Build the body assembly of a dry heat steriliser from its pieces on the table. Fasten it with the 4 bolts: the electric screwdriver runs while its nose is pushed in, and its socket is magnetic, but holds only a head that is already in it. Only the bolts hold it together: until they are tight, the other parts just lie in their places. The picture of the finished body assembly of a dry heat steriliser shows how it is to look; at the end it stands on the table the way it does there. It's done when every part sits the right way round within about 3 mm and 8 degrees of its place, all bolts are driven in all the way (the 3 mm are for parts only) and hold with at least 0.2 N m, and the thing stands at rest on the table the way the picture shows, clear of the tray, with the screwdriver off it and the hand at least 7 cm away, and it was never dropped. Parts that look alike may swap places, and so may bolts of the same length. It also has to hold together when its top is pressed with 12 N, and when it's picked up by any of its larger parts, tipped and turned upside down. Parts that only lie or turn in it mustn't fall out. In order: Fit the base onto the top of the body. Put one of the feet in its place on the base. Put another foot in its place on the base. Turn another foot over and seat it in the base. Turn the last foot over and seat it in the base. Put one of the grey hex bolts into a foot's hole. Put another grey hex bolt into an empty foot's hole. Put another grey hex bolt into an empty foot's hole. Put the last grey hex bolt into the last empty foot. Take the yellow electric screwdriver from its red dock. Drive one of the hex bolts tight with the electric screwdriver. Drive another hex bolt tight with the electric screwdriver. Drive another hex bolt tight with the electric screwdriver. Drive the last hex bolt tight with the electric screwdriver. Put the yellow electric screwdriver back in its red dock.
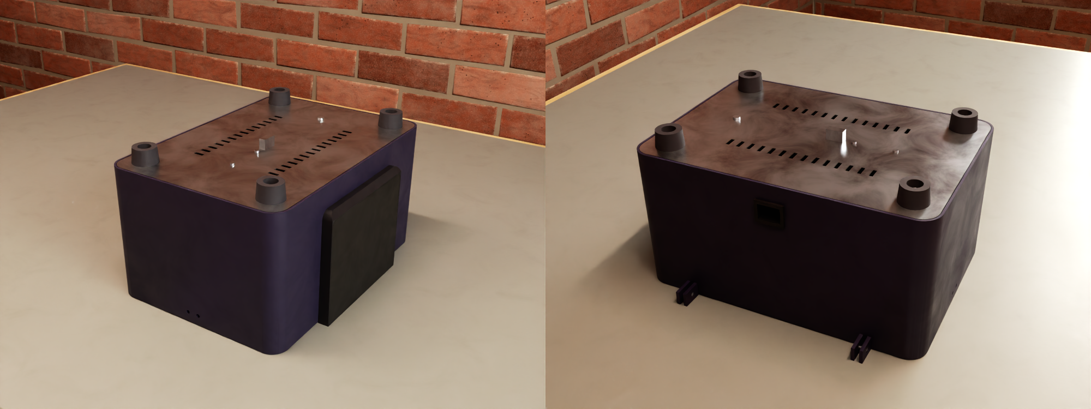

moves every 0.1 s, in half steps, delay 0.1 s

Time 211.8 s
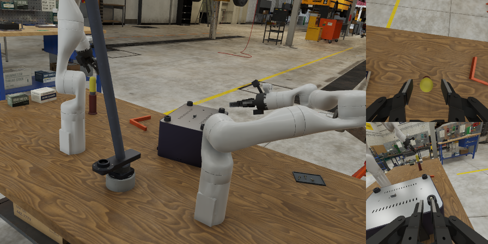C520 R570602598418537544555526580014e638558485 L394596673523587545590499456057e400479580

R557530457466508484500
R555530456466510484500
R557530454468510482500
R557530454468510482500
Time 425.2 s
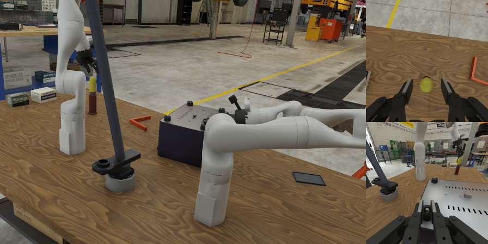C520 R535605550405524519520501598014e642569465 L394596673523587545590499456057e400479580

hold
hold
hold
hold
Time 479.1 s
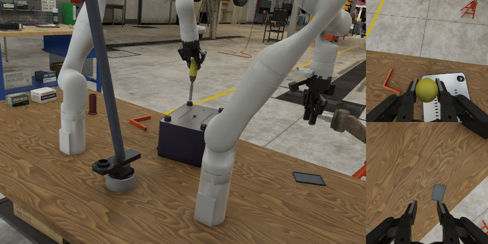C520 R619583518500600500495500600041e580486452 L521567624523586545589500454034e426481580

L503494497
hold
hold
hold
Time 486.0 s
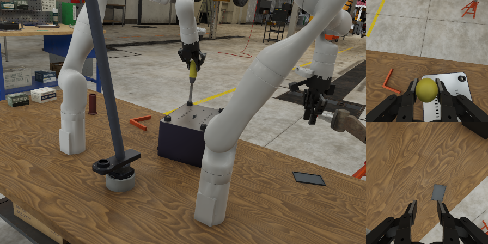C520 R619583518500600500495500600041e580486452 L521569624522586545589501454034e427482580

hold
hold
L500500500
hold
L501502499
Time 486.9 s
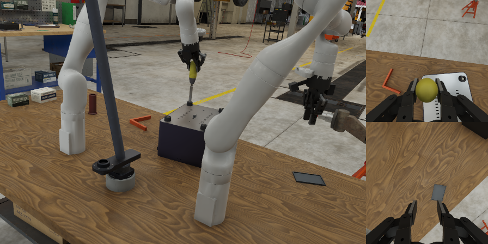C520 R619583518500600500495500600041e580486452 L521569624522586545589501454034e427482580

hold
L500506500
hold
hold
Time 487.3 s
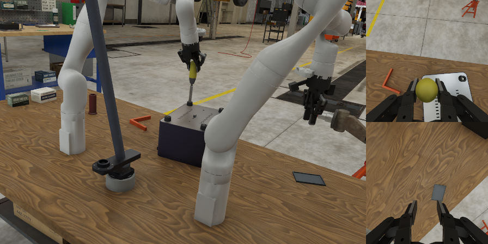C520 R619583518500600500495500600041e580486452 L521570624522586545589501454034e427482580

L500506500
hold
L500508500
hold
L500508500
hold
L501508501
Le502502510
L501510501
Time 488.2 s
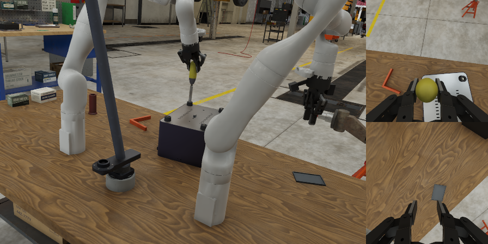C520 R619583518500600500495500600041e580486452 L521570624522586545589501454034e427482581

hold
L500510500
hold
L501510499
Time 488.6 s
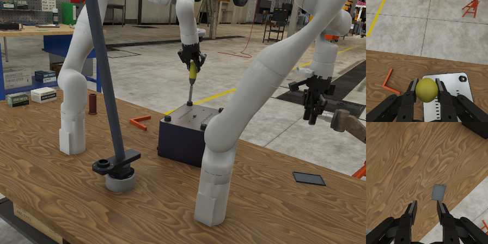C520 R619583518500600500495500600041e580486452 L522570624523586546589501454034e427482581

L499508501
hold
hold
L500508500
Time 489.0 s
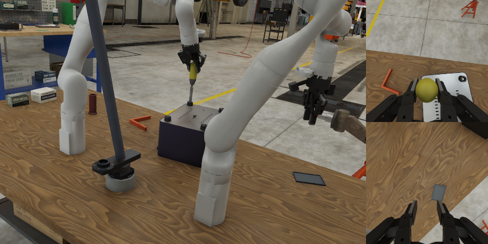C520 R619583518500600500495500600041e580486452 L522571624523586545589501454034e427482581

hold
hold
L499510499
hold
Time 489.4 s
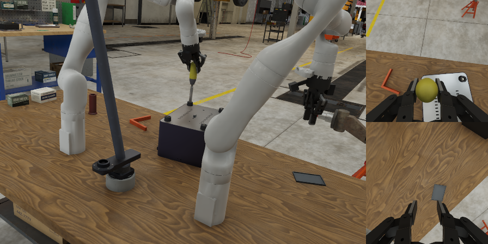C520 R619583518500600500495500600041e580486452 L522571624523586545589501454034e427482581

hold
L500510500
hold
hold
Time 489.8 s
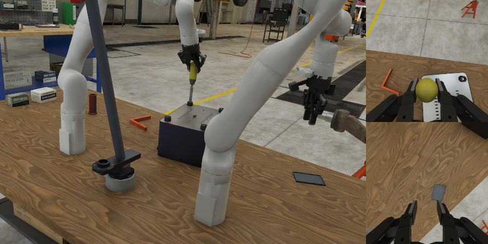C520 R619583518500600500495500600041e580486452 L522571624523586546589501454034e427482581

hold
hold
hold
hold
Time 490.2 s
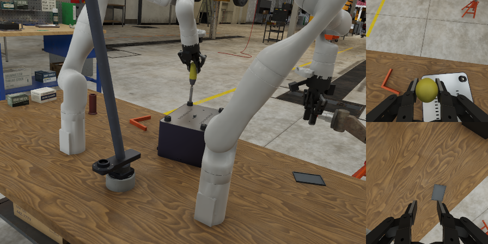C520 R619583518500600500495500600041e580486452 L522571624522586546589501454034e428482581

hold
hold
hold
hold
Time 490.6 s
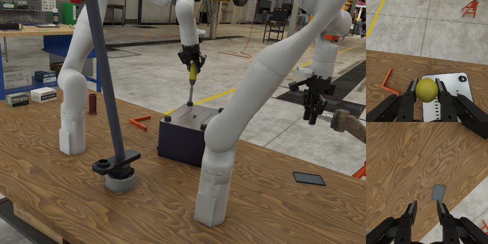C520 R619583518500600500495500600041e580486452 L522571624522586546589501454034e428482581

hold
L500510500
hold
hold
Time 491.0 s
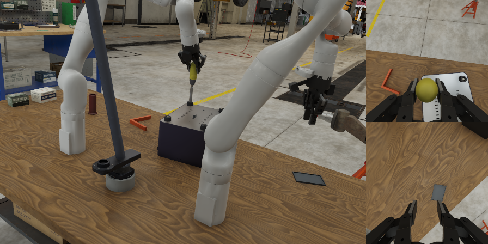C520 R619583518500600500495500600041e580486452 L522571624522586546589501454034e428482582

L497510500
L497512500
hold
hold
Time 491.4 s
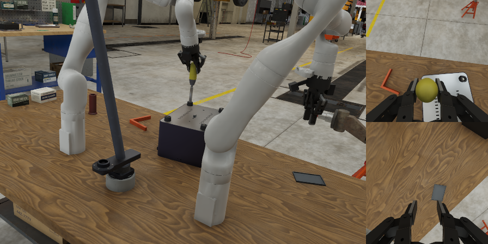C520 R619583518500600500495500600041e580486452 L522571624523586546589501454034e427482581

hold
L500512500
hold
hold
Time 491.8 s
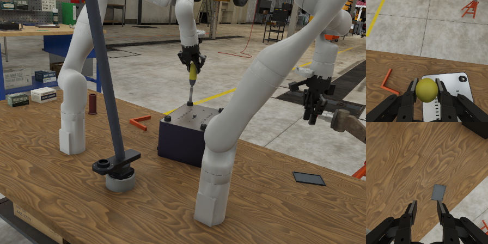C520 R619583518500600500495500600041e580486452 L522572624523586546589501454034e428482582

L499512501
hold
L500512500
hold
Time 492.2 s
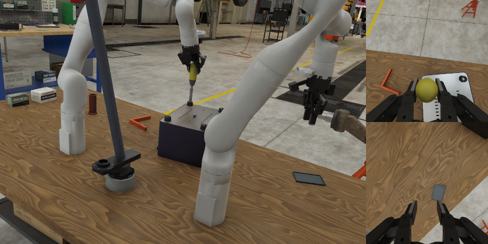C520 R619583518500600500495500600041e580486452 L522572624523586545589501454034e428482582

hold
hold
hold
L500512500
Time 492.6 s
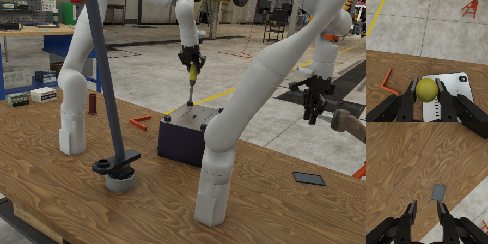C520 R619583518500600500495500600041e580486452 L522572624522586546589501454034e428482582

hold
L499512501
hold
hold
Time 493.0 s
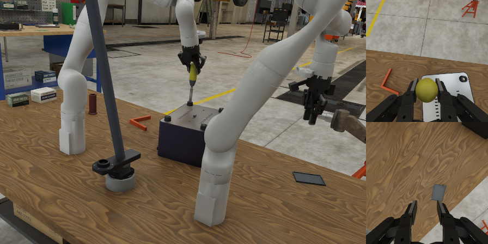C520 R619583518500600500495500600041e580486452 L522572624522586545589501454034e428482582

L500512500
hold
hold
L500512500
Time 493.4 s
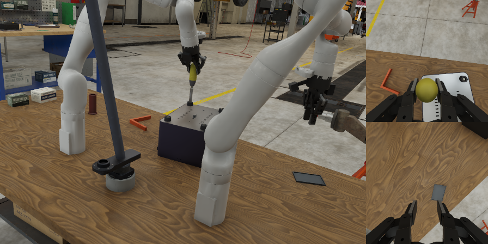C520 R619583518500600500495500600041e580486452 L522572624522586545589501455034e428482582

hold
L500512500
hold
hold
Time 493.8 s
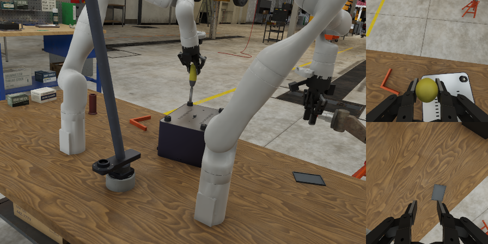C520 R619583518500600500495500600041e580486452 L522573624522586546589501455034e428482582

hold
hold
L499510499
hold
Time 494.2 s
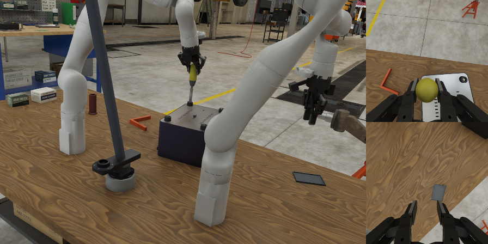C520 R619583518500600500495500600041e580486452 L522573624523586546589501455034e428482582

hold
hold
L499512501
hold
hold
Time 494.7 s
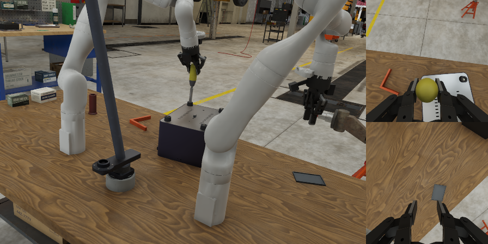C520 R619583518500600500495500600041e580486452 L522573624523586546589500454034e428482582

L499512499
hold
hold
hold
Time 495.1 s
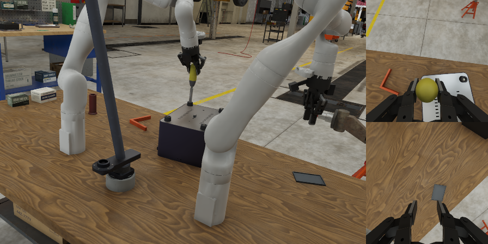C520 R619583518500600500495500600041e580486452 L522573624523586546589500454034e428482581

hold
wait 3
L499514499
hold
hold
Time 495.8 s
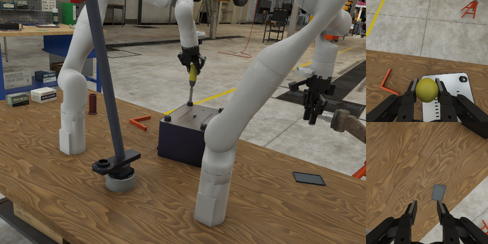C520 R619583518500600500495500600041e580486452 L522573624523586546589500455034e428482581

L500514500
hold
hold
L499516499
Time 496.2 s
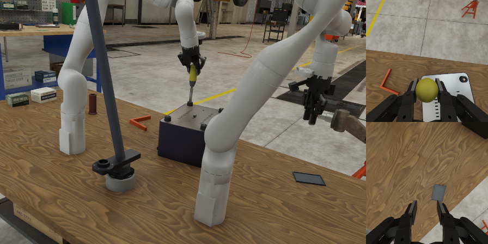C520 R619583518500600500495500600041e580486452 L522573624523586546589501455034e428482582

hold
hold
hold
hold
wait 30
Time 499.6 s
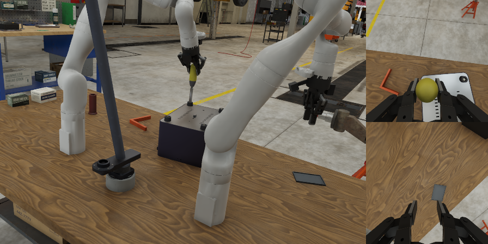C520 R619583518500600500495500600041e580486452 L522573624523586546589501454034e428482581

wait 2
L499510499
L500504500
L499488499
L499474499
L503454497
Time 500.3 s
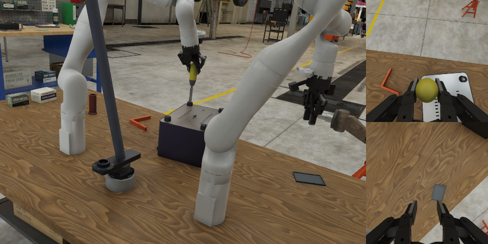C520 R619583518500600500495500600041e580486452 L521571624522586546589501454034e428482581

L510434495500502500500
L523448489500504500500
L539466483500506500500
L561482474500508500500
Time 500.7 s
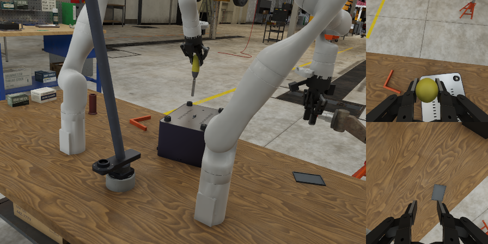C520 R619583518500600500495500600041e580486452 L526560622524586545588501452034e429482581

L578494470500510500500
L590504465500514500500
L593506465500514500500
L589512466499512499500
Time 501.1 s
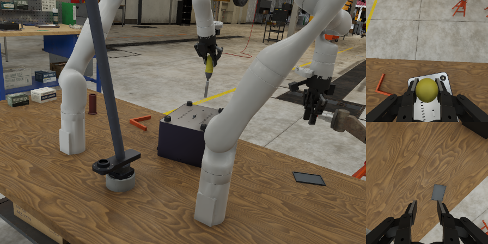C520 R619583518500600500495500600041e580486452 L544561615527587542583501445034e443488584

L579514468500512497500
L561518474501510499500e546526506
L543516482501506499500
L525514490
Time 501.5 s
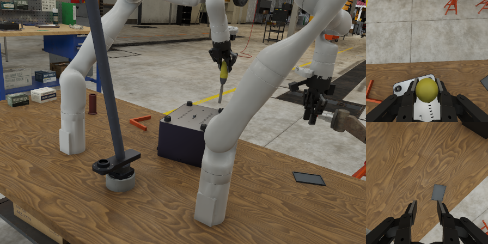C520 R619583518500600500495500600041e580486452 L557564609530587540579501439034e454494584

L510510498500502497500
L501504499
hold
hold
